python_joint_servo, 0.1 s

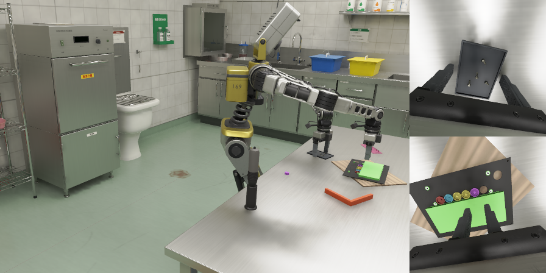R joints 79 36 -96 62 -92 74 -125, 558 -270 831, 1 0 -100, 46 89 1, 27. L joints 69 -4 -100 73 -108 76 -146, 387 -89 774, -1 0 -100, 73 68 -1, 94. Torso joints 410. Base. Camera -138 -1923 1443, -5 95 -31, 100 5 2
right.servo_j([1.385, 0.621, -1.681, 1.081, -1.604, 1.295, -2.187])
right.gripper.move(0.027)
left.servo_j([1.207, -0.066, -1.743, 1.276, -1.878, 1.334, -2.550])
left.gripper.move(0.094)
torso.move(0.410)
base.move(0.000, 0.000, 0.000)

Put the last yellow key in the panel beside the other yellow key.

left.servo_j([1.209, -0.065, -1.742, 1.278, -1.876, 1.336, -2.550])
